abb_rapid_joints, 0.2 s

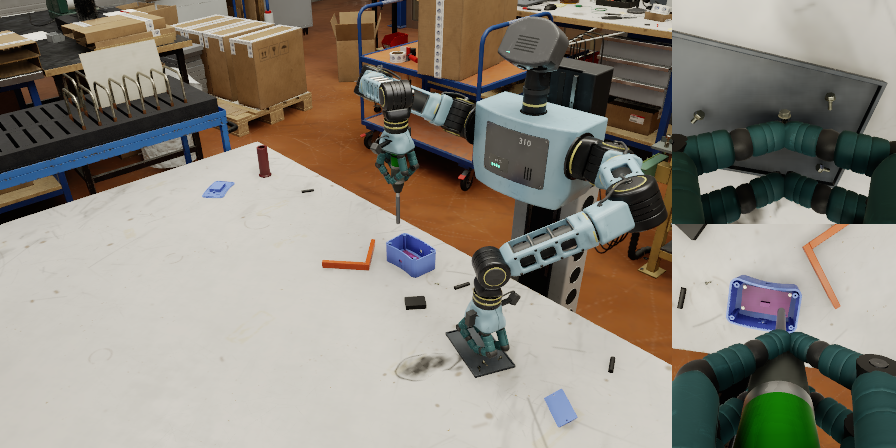R joints 121 40 -94 103 -63 101 -35, 416 -133 261, -2 -1 -100, 17 -98 1, 0, tips 21 -3 125, 19 8 128, -19 7 127, -19 -13 130. L joints 107 44 -126 87 -76 66 118, 532 262 18, 3 0 -100, 16 99 0, 0, tips 19 5 108, 19 -5 108, -19 -5 108, -19 5 109. Torso joints 576. Base. Camera 1330 863 929, -50 -70 -51, -79 61 -6
T_ROB_R: MoveAbsJ [120.9,39.7,-94.4,103.2,-62.6,100.7,-35.0], vmax, fine, tool0;
T_ROB_R: g_MoveTo 0.0;
T_ROB_R: Set_thumb [21.3,-2.5,125.1];
T_ROB_R: Set_index [18.6,8.4,127.6];
T_ROB_R: Set_middle [-18.6,7.4,127.4];
T_ROB_R: Set_ring [-18.6,-13.1,129.5];
T_ROB_L: MoveAbsJ [106.9,43.7,-126.0,86.9,-76.3,65.6,117.6], vmax, fine, tool0;
T_ROB_L: g_MoveTo 0.0;
T_ROB_L: Set_thumb [18.6,4.9,108.4];
T_ROB_L: Set_index [18.6,-4.7,108.3];
T_ROB_L: Set_middle [-18.6,-5.4,108.4];
T_ROB_L: Set_ring [-18.6,5.3,108.6];
Set_torso [576.4];
Set_base [0.0,0.0,0.0];

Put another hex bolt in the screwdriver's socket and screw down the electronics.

T_ROB_R: MoveAbsJ [121.0,39.6,-94.3,103.1,-62.5,100.9,-35.0], vmax, fine, tool0;
T_ROB_R: Set_thumb [18.1,9.4,117.7];
T_ROB_R: Set_index [18.6,-20.7,107.6];
T_ROB_R: Set_middle [-18.6,-21.3,106.6];
T_ROB_R: Set_ring [-18.6,22.0,105.5];
T_ROB_L: MoveAbsJ [107.0,43.8,-125.8,87.1,-76.3,65.8,115.9], vmax, fine, tool0;
T_ROB_L: Set_thumb [18.6,0.1,104.2];
T_ROB_L: Set_index [18.6,3.3,102.2];
T_ROB_L: Set_middle [-18.6,3.4,101.5];
T_ROB_L: Set_ring [-18.6,-3.6,101.6];
Set_base [0.0,0.2,0.0];
